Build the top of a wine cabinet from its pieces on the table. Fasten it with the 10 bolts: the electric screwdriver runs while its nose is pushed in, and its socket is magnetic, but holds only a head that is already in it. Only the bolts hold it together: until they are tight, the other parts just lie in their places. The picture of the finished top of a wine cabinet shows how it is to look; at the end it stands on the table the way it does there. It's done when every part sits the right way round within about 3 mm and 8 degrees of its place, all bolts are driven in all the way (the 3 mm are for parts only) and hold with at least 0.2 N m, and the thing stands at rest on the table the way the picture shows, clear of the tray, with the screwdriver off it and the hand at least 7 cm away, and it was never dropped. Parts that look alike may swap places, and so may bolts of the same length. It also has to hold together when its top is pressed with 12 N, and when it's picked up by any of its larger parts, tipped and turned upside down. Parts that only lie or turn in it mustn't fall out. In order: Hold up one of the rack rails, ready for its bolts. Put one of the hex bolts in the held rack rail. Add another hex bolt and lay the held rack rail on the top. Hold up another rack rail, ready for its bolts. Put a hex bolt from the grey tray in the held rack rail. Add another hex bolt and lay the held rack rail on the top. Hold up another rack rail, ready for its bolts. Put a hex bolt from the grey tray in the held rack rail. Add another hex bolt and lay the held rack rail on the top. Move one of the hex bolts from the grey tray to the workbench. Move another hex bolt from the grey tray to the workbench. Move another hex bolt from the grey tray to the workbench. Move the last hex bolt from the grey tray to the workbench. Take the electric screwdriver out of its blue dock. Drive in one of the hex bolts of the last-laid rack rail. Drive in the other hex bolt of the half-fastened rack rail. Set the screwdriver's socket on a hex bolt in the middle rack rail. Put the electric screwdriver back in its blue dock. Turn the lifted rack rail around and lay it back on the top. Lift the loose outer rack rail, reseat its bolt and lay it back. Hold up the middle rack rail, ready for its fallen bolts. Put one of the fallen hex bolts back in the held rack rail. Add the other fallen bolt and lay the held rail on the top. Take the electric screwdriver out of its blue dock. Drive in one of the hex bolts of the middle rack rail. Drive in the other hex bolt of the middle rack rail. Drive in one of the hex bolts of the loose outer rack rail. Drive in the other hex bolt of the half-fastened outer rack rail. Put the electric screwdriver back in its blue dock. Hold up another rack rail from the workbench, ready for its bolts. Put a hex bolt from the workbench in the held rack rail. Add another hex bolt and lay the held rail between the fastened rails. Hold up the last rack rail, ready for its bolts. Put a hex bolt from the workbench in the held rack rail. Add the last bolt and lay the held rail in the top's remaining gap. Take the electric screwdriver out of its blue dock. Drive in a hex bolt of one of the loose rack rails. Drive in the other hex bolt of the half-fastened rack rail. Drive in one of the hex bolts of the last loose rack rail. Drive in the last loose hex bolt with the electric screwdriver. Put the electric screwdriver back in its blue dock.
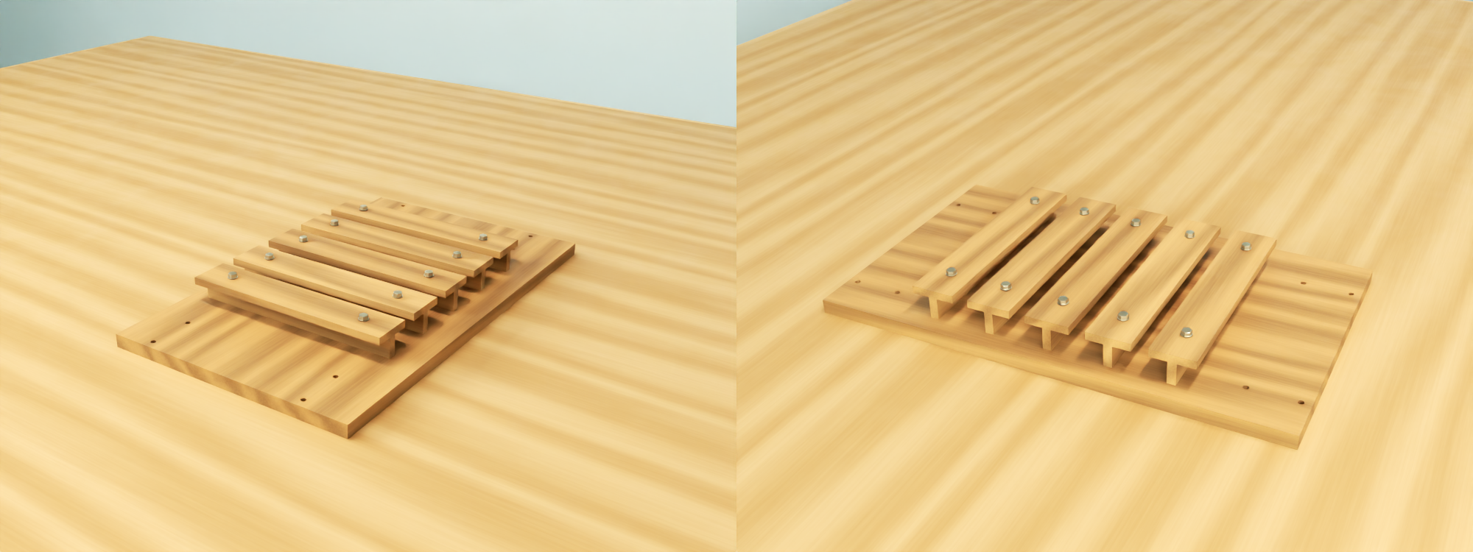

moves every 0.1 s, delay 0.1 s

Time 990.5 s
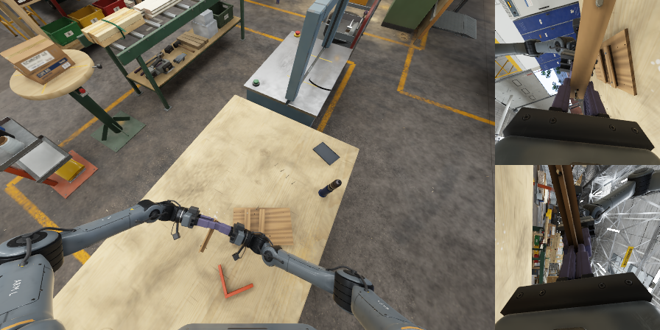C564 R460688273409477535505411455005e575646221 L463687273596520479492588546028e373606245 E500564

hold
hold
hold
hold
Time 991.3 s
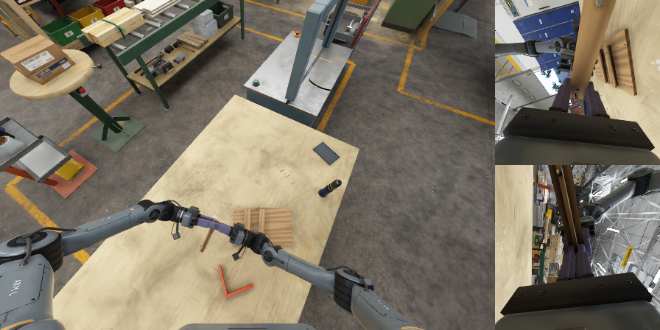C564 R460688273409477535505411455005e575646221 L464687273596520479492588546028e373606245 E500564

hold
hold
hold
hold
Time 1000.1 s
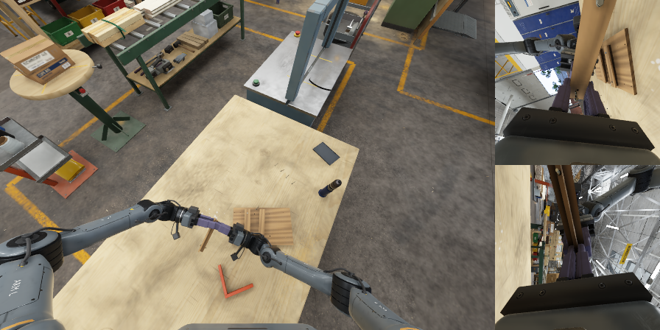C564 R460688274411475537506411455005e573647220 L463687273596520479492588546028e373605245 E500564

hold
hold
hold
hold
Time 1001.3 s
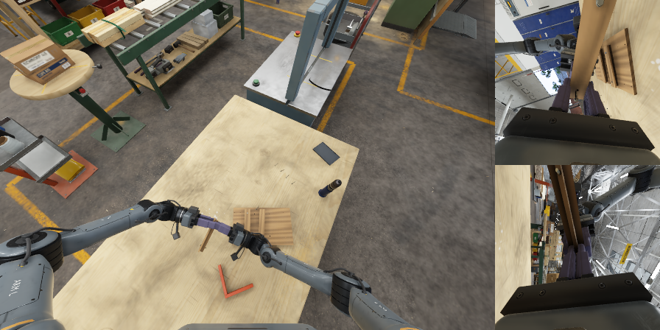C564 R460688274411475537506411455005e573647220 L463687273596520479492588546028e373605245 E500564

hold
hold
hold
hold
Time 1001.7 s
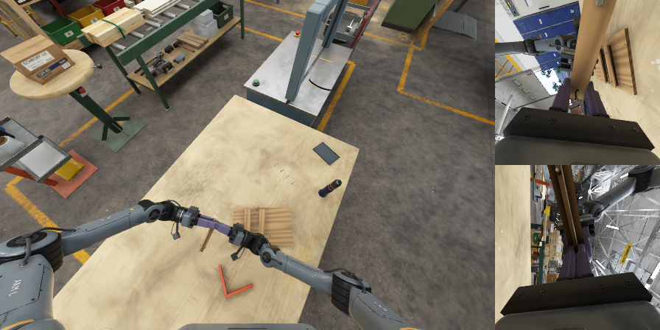C564 R460688274411475537506411455005e573647220 L463687273596520479492588546028e373605245 E500564

hold
hold
hold
hold
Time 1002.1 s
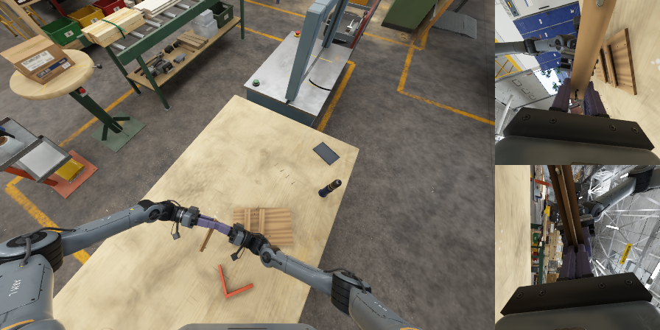C564 R460688274411475537506411455005e573647220 L463687273596520479492588546028e373605245 E500564

hold
hold
hold
hold
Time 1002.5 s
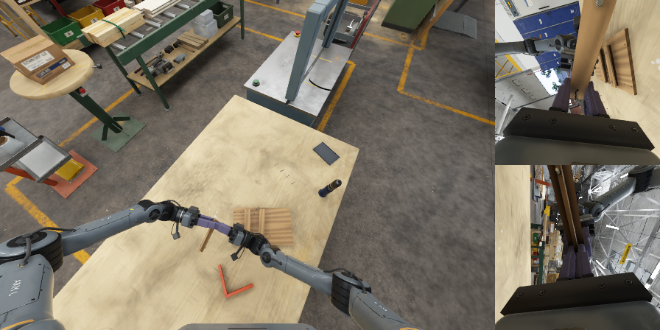C564 R460688274411475537506411455005e573647220 L463687273596520479492588546028e373605245 E500564

hold
hold
hold
hold
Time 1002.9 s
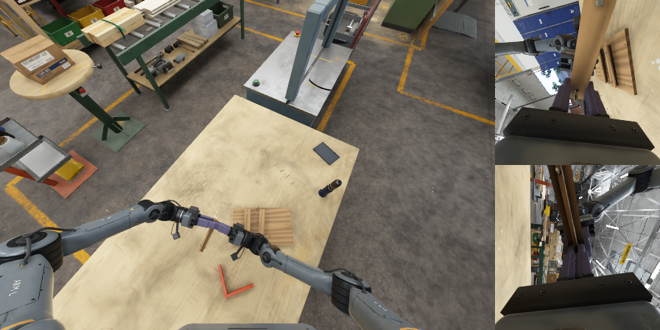C564 R460688274411475537506411455005e573647220 L463687273596520479492588546028e373605245 E500564

hold
hold
hold
hold
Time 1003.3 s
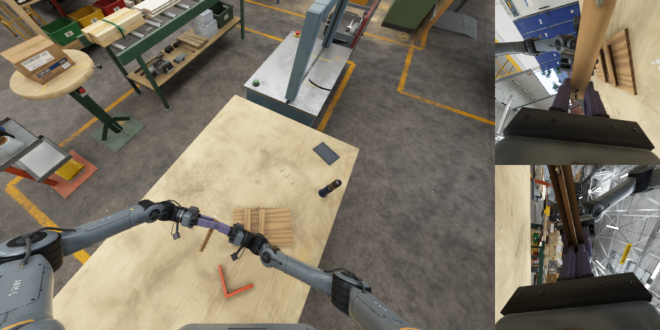C564 R460688274411475537506411455005e573647220 L463687273596520479492588546028e373605245 E500564

hold
hold
hold
hold
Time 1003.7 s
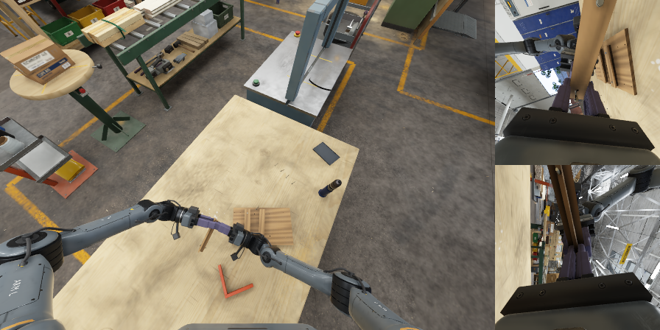C564 R460688274411475537506411455005e573647220 L463687273596520479492588546028e373605245 E500564

hold
hold
hold
hold
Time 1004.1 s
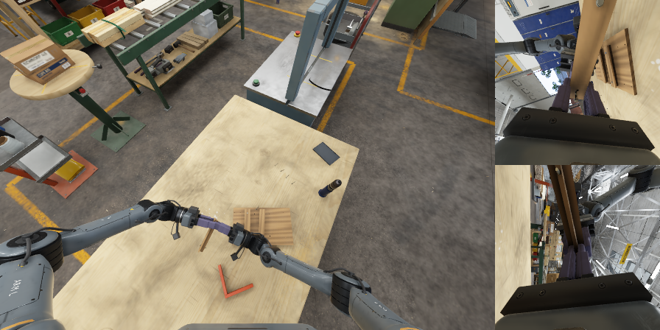C564 R460688274411475537506411455005e573647220 L463687273596520479492588546028e373605245 E500564

hold
hold
hold
hold
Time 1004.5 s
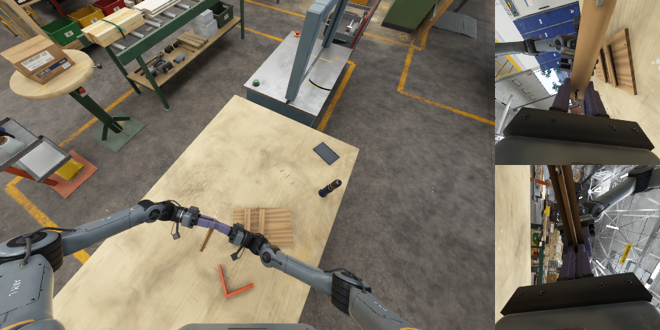C564 R460688274411475537506411455005e573647220 L463687273596520479492588546028e373605245 E500564

hold
hold
hold
hold
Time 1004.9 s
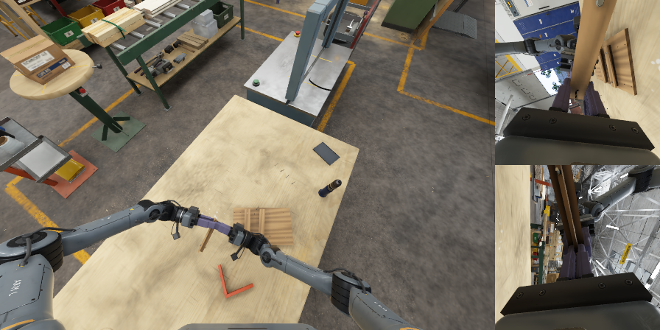C564 R460688274411475537506411455005e573647220 L463687273596520479492588546028e373606245 E500564

hold
hold
hold
hold
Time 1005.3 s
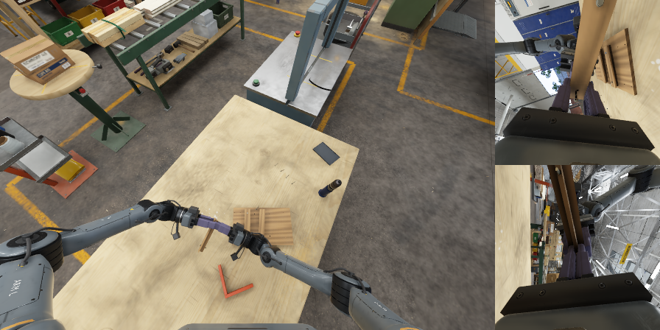C564 R460688274411475537506411455005e573647220 L463687273596520479492588546028e373606245 E500564

hold
hold
hold
hold
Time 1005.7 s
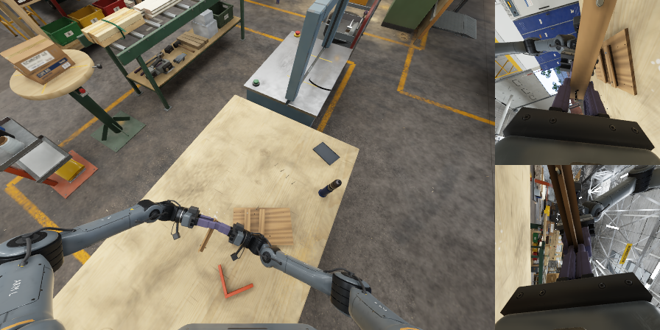C564 R460688274411475537506411455005e573647220 L463687273596520479492588546028e373606245 E500564

hold
hold
hold
hold
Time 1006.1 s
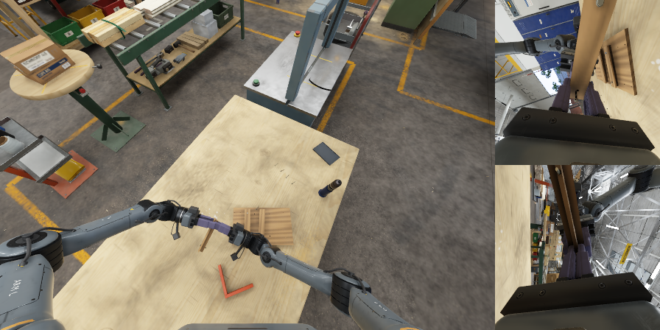C564 R460688274411475537506411455005e573647220 L463687273596520479492588546028e373606245 E500564

hold
hold
hold
hold
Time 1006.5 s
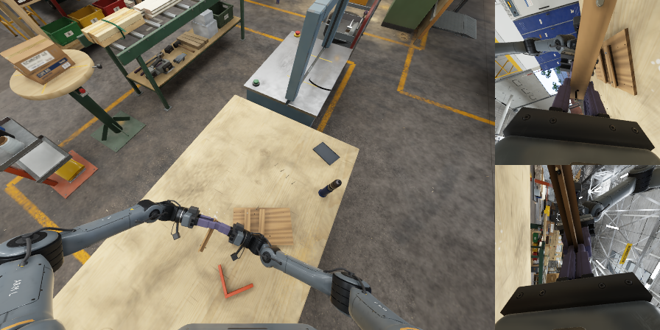C564 R460688274411475537506411455005e573647220 L463687273596520479492588546028e373606245 E500564

hold
hold
hold
hold
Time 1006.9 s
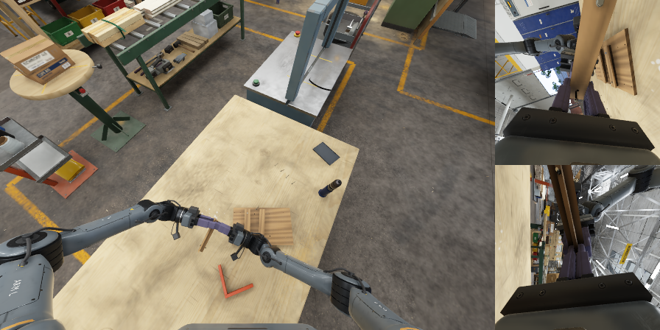C564 R460688274411475537506411455005e573647220 L463687273596520479492588546028e373606245 E500564

hold
hold
hold
hold
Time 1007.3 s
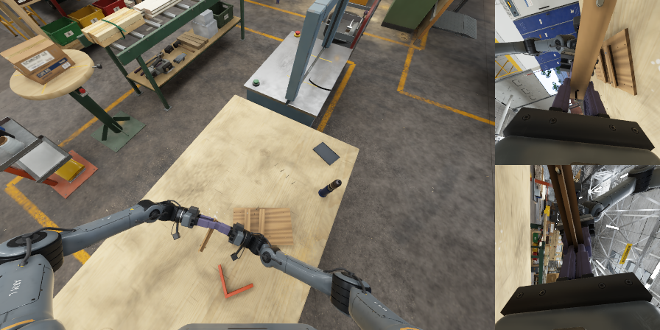C564 R460688274411475537506411455005e573647220 L463687273596520479492588546028e373606245 E500564

hold
hold
hold
hold
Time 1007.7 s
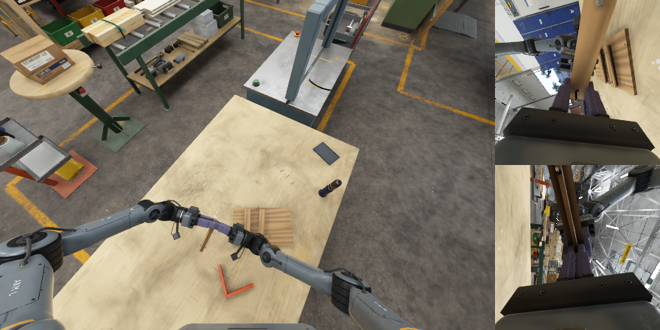C564 R460688274411475537506411455005e573647220 L463687273596520479492588546028e373606245 E500564

hold
hold
hold
hold
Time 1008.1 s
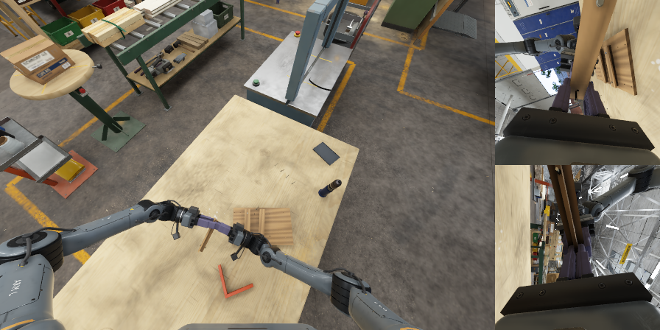C564 R460688274411475537506411455005e573647220 L464687273596520479492588546028e373606245 E500564

hold
hold
hold
hold
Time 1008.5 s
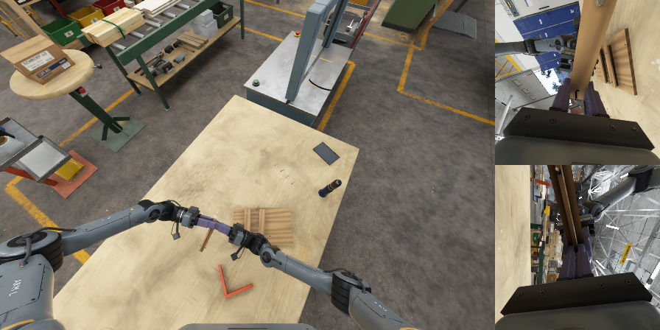C564 R460688274411475537506411455005e573647220 L464687273596520479492588546028e373606245 E500564

hold
hold
hold
hold
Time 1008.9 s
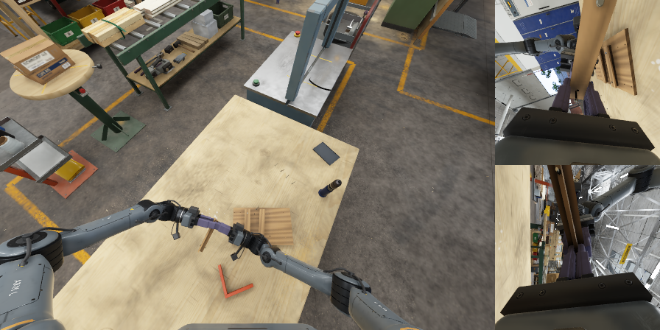C564 R460688274411475537506411455005e573647220 L464687273596520479492588546028e373606245 E500564

R492496503
hold
R492495503
R492495504
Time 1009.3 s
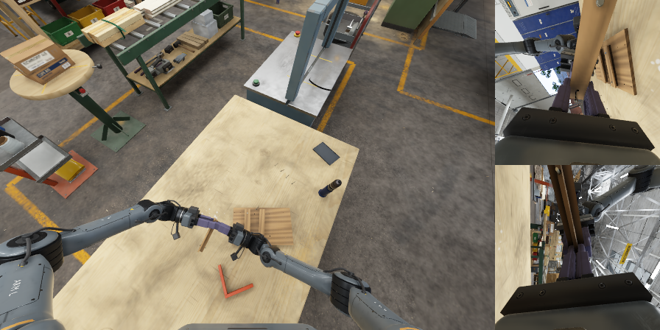C564 R459688274411475537506411455005e573647220 L463687273596520479492588546028e373605245 E500564

hold
hold
R492495503
hold
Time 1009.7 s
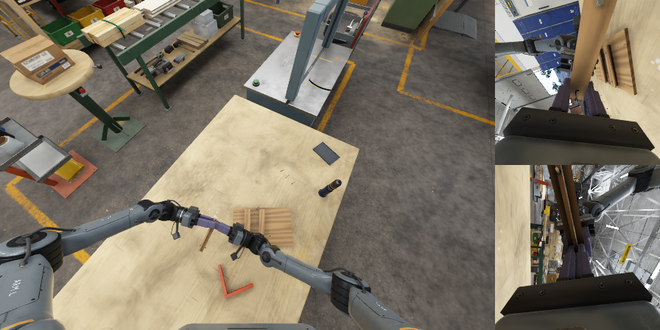C564 R459688274411475537506411455005e573647220 L463687273596520479492588546028e373605245 E500564

hold
hold
hold
hold
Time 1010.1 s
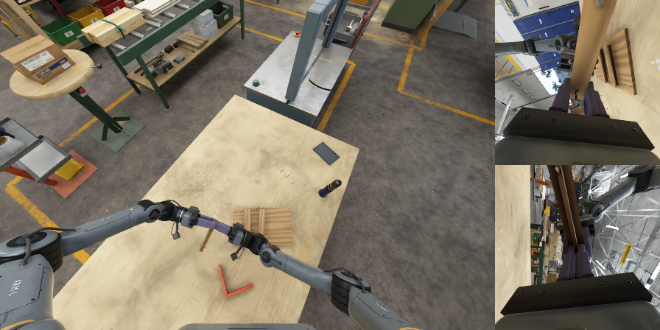C564 R459688274411475537506411455005e573647220 L463687273596520479492588546028e373605245 E500564

hold
hold
hold
hold
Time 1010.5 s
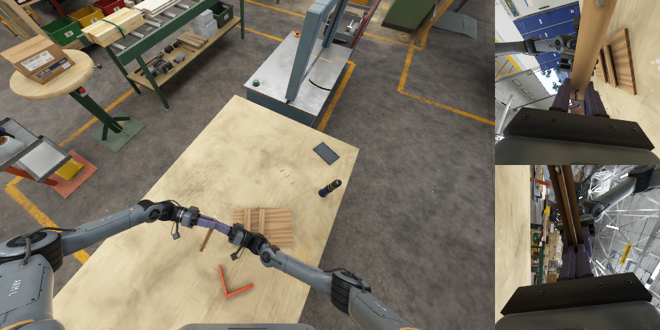C564 R459687274411475537506411455005e573647220 L463687273596520479492588546028e373605245 E500564

hold
hold
hold
hold
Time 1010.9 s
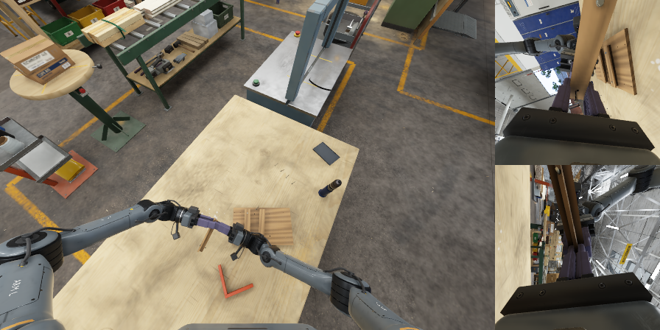C564 R459687274411475537506411455005e573647220 L463687273596520479492588546028e373605245 E500564

hold
hold
hold
hold
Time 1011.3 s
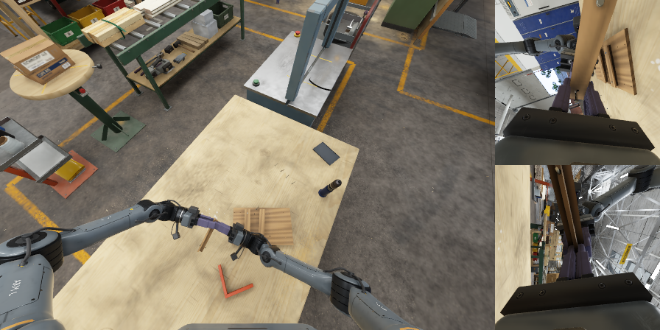C564 R459687274411475537506411455005e573647220 L463687273596520479492588546028e373605245 E500564

hold
hold
hold
hold
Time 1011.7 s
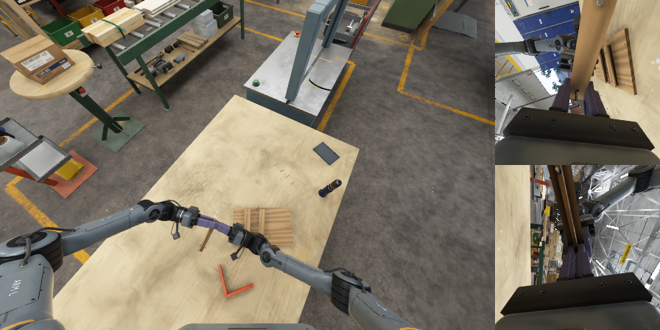C564 R459687274411475537506411455005e573647220 L463687273596520479492588546028e373605245 E500564

hold
hold
hold
hold
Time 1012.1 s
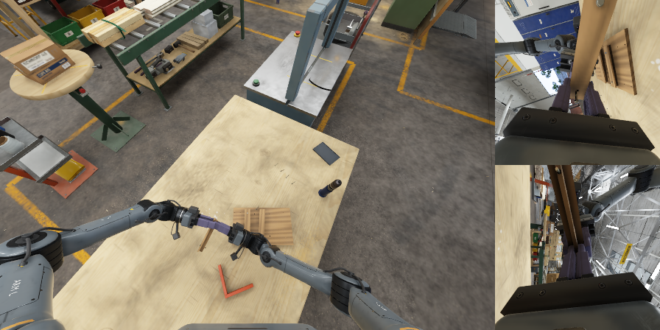C564 R459687274411475537506411455005e573647220 L463687273596520479492588546028e373605245 E500564

hold
hold
hold
hold
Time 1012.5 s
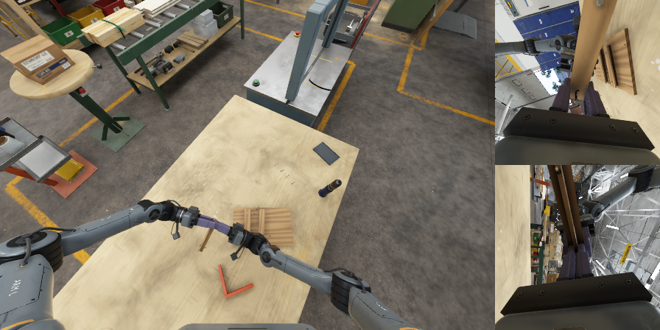C564 R459687274411475537506411455005e573647220 L463687273596520479492588546028e373605245 E500564

hold
hold
hold
hold
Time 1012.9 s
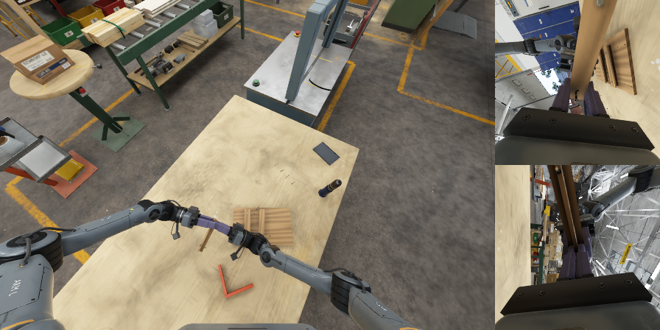C564 R459687274411475537506411455005e573647220 L463687273596520479492588546028e373605245 E500564

hold
hold
hold
hold
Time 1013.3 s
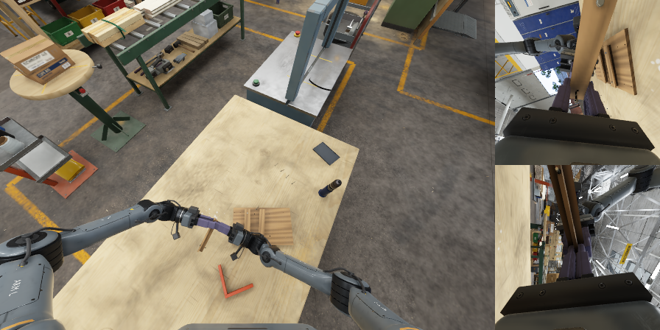C564 R459687274411475537506411455005e573647220 L463687273596520479492588546028e373605245 E500564

hold
hold
hold
hold
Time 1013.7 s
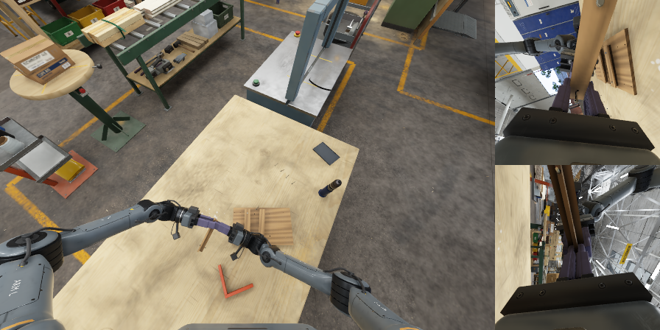C564 R459687274411475537506411455005e573647220 L463687273596520479492588546028e373605245 E500564

hold
hold
hold
hold
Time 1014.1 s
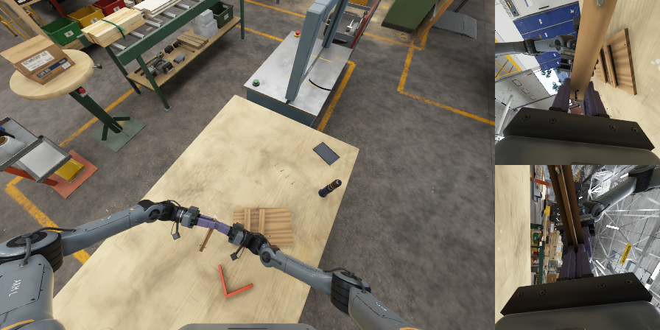C564 R459687274411475537506411455005e573647220 L463687273596520479492588546028e373605245 E500564

hold
hold
hold
hold
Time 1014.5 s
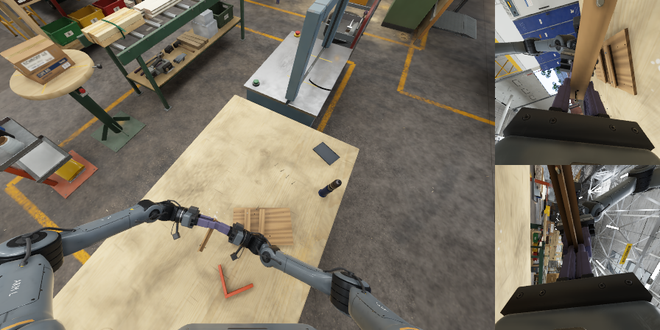C564 R459687274411475537506411455005e573647220 L463687273596520479492588546028e373605245 E500564

hold
hold
hold
hold
